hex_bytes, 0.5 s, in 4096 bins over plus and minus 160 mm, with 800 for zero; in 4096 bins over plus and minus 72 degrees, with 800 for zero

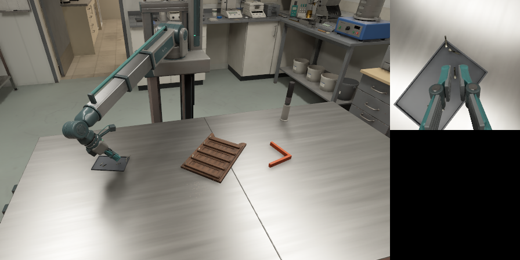R -350 723 888, 44 83 33, 60 0 -80, 10. Base. Camera 773, 0 55 84, 100 0 0

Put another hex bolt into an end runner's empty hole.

7F77FE81D800800800E45800800800
